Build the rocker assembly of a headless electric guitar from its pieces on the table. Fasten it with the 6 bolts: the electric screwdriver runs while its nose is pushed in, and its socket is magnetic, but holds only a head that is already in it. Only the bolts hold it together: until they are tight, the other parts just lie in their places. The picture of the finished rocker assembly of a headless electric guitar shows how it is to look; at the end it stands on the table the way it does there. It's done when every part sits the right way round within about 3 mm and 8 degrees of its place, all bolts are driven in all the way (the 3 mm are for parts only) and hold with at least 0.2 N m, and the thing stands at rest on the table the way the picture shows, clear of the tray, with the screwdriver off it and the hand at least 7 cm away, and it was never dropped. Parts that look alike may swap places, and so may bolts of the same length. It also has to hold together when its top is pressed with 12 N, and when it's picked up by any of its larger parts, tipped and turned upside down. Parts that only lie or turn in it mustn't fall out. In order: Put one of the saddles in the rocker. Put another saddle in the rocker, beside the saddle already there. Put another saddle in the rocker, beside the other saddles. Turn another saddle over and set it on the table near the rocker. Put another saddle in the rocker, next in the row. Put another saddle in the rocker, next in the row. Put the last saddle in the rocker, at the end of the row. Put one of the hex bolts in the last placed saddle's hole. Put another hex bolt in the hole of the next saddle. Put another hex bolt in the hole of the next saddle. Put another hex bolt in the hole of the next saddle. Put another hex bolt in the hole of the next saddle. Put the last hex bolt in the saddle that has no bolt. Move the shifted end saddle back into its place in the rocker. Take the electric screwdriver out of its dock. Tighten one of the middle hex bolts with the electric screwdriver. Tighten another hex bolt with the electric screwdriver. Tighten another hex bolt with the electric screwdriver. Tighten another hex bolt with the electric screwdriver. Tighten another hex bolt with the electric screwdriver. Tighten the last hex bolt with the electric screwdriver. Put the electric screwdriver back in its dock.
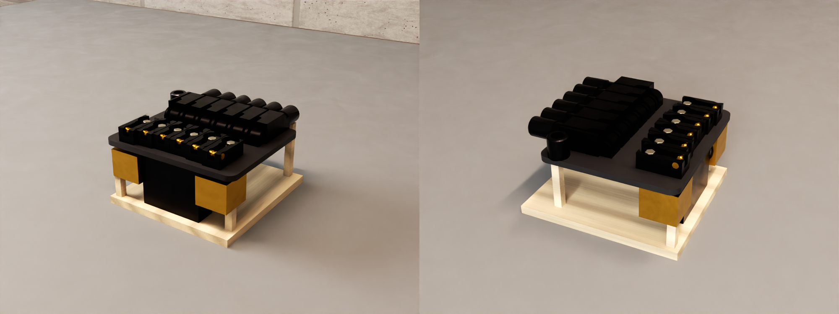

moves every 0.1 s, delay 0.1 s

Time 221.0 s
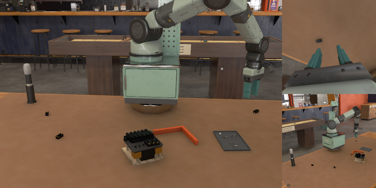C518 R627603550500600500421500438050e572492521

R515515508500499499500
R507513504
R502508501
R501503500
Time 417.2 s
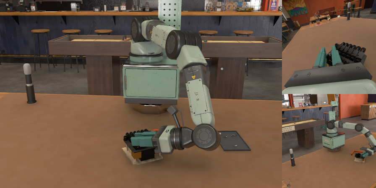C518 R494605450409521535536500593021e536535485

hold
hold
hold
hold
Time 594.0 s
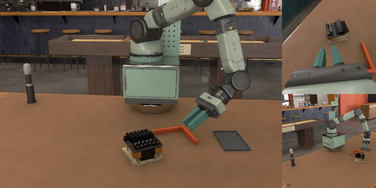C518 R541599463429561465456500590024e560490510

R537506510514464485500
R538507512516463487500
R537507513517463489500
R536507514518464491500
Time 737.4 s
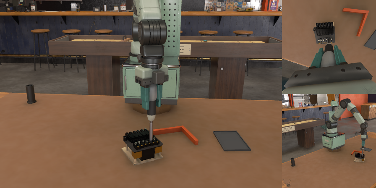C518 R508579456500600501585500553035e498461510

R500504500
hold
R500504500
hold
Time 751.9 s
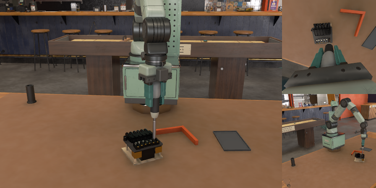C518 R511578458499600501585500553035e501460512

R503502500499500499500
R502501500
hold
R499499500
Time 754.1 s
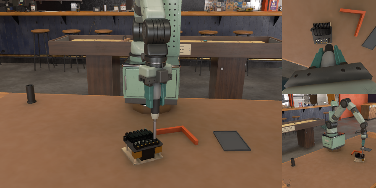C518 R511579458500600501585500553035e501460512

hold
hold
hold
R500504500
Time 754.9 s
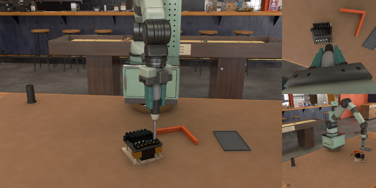C518 R511579457500600501585500553035e501460511

hold
hold
hold
hold
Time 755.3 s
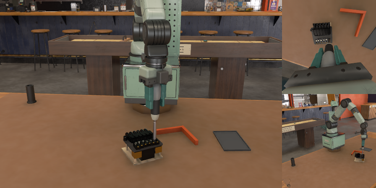C518 R511579457500600501585500553035e501460511

R500504500
hold
hold
hold
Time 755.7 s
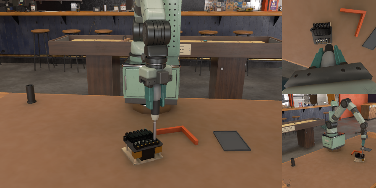C518 R511580457500600501585500553035e501460511

hold
R500504500
hold
hold
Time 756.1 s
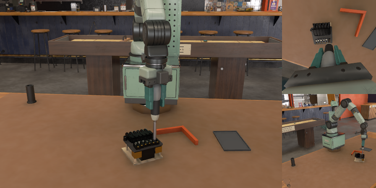C518 R511580457500600501585500553035e501460511

hold
hold
R500504500
hold
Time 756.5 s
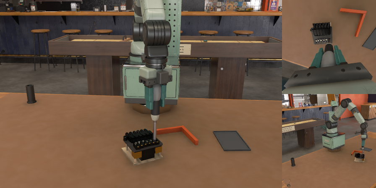C518 R511580457500600501585500553035e501461511

hold
hold
hold
hold
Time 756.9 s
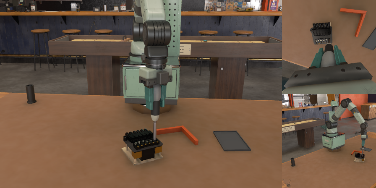C518 R511580457500600501585500553035e501461511

R500504500
hold
hold
hold
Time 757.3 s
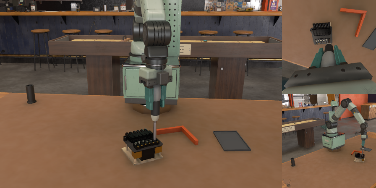C518 R511580457500600501585500553035e501461511

hold
R499504500
hold
hold
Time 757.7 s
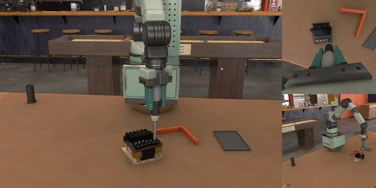C518 R511580457500600501585500553035e501461511

hold
hold
hold
hold
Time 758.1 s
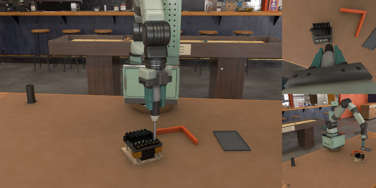C518 R511580458500600501584500554035e501461511

hold
hold
hold
hold
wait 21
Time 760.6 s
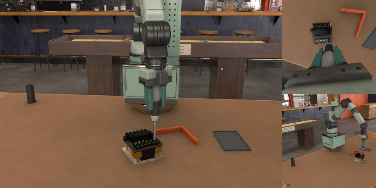C518 R511580457500600501585500553035e501461511

hold
hold
hold
hold
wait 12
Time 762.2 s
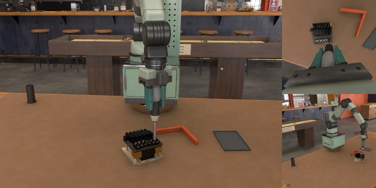C518 R511580457500600501585500553035e501461511

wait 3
R500503500
R500501500
R500498500
R500493500
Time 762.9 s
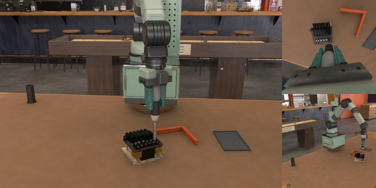C518 R511580457500600501585500553035e501461511

R500489500
R496488498
R492490496
R487494494
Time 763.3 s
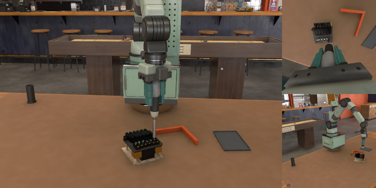C518 R509576457500600500585500553035e500459513

R484497492
R483500492
R485501492
R489502494
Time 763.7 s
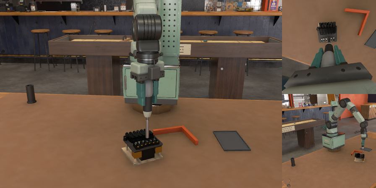C518 R503576454500600500585500553035e497460512

R494502497
R497501499
hold
hold
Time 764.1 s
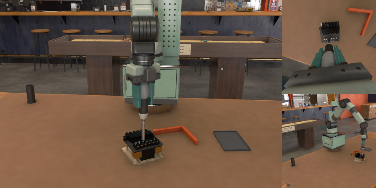C518 R501577453500600500585500553035e496461511

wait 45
R500501499
R501502499
R501503500
R500502500
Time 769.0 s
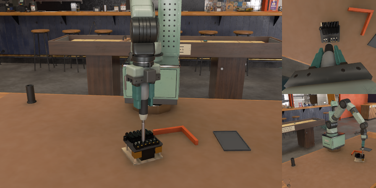C518 R502577453500600500585500553035e496461510

R501502500
hold
R503502500
hold
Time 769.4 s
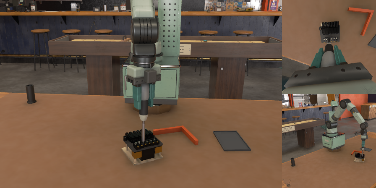C518 R502578452499600500585500553035e496462510

hold
hold
R500501500
hold
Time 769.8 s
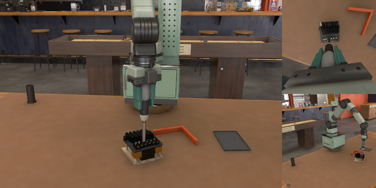C518 R502578452499600500585500553035e497462510

R499501500
R498501500
hold
R499502500
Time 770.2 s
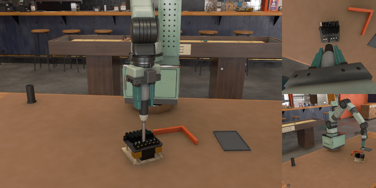C518 R501578452500600501585500553035e496462510

hold
hold
R500501500
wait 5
R499501499
R498502499
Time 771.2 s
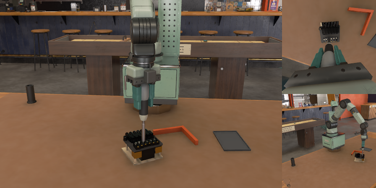C518 R501578452500600501585500553035e496462510

hold
R500501500
R502499501
R503500502
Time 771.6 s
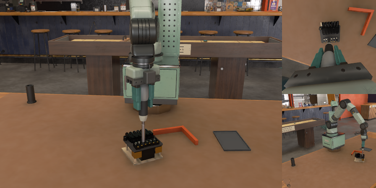C518 R501578452500600500585500553035e496462510

R503500502
hold
hold
R501499500
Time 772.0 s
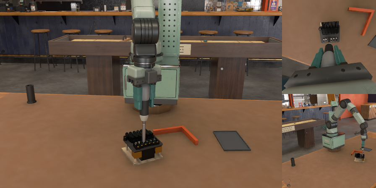C518 R502578453499600500585501553035e497461510

R500499499
R499499499
R498499499
hold
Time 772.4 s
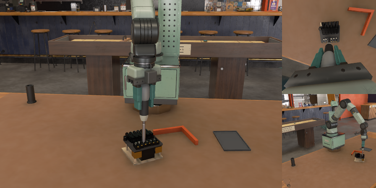C518 R502578453499600500585500553035e497462510

hold
hold
R500500500
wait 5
R500502500
R500503500
R500504500
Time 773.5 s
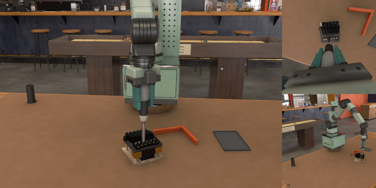C518 R502578452500600500585500553035e496462510

hold
R500503500
R500503500
R500504500
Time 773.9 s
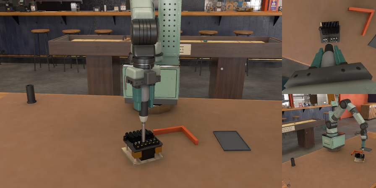C518 R502579452500600500585500553035e496462509

hold
hold
hold
R500504500
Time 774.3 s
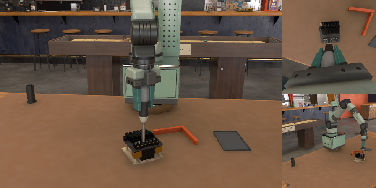C518 R502579452500600501585500553035e496462509

hold
hold
hold
R500504500
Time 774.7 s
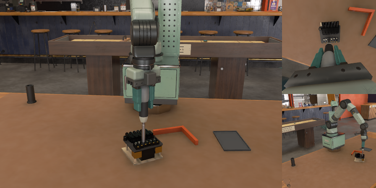C518 R502579452500600501585500553035e496463509

hold
hold
hold
R500504501
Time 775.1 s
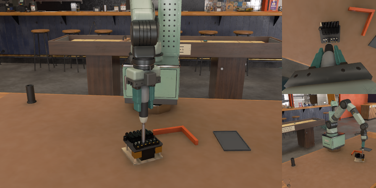C518 R502579452500600501585500553035e496463509

hold
hold
hold
R500504500
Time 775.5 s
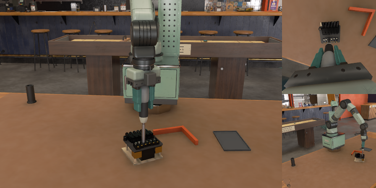C518 R502579452500600500585500553035e496463509

hold
hold
hold
hold
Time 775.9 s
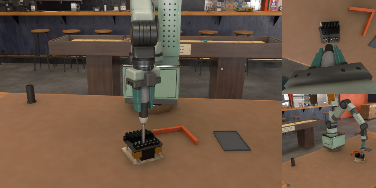C518 R502580452500600500585500553035e496463509

hold
R500504500
hold
hold
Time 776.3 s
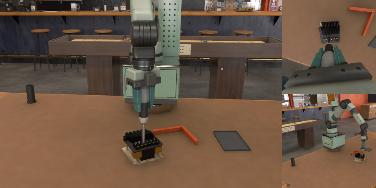C518 R502580452500600500585500553035e496463509

hold
R500504500
hold
hold
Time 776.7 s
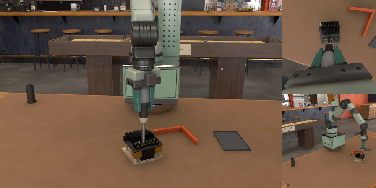C518 R502580452500600501585500553035e496463509

hold
R500504500
hold
hold
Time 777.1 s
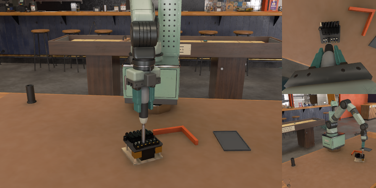C518 R502580452500600501585500553035e496463509

hold
R500504501
hold
hold
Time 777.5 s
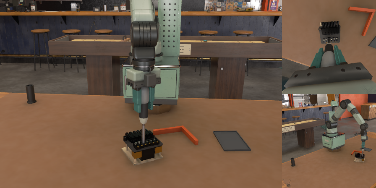C518 R502580452500600501585500553035e496463509

R500504500
hold
hold
hold
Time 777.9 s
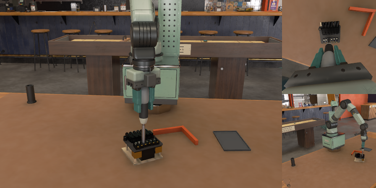C518 R502580452500600500585500553035e496463509

hold
hold
hold
hold
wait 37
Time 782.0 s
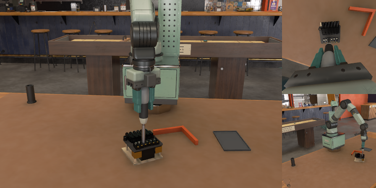C518 R502580452500600500585500553035e496463509

hold
hold
R500502500
R500499500
